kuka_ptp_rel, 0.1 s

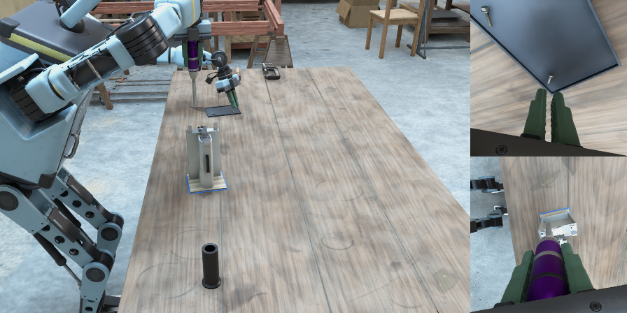R joints 143 12 -89 85 -63 98 -24, 455 -1 392, -1 1 -100, 98 18 -1, 31. L joints 75 56 -49 63 -97 68 139, 599 490 41, 30 -23 -92, 62 79 0, 8. Torso joints 415. Base. Camera 533 -1383 831, 3 87 -49, 100 -4 -1

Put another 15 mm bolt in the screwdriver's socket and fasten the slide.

R: PTP_REL {A1 -0.02, A2 -0.05, A3 0.00, A4 0.02, A5 -0.01, A6 -0.03, A7 0.06}
R: GRIP(0.3)
L: GRIP(8.9)
